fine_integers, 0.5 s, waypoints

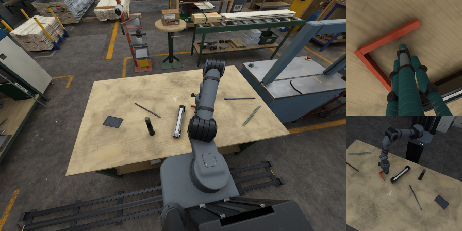R 560 -169 29, 0 0 -100, -98 20 0, 26. Base. Camera 11 156 867, 55 -10 -83, -18 -98 0
56015,-16916,2944,-19789,24328,-7,2616,0,0,0

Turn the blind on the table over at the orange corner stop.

58446,-17139,7464,-23318,20371,-2601,2280,1,7,3
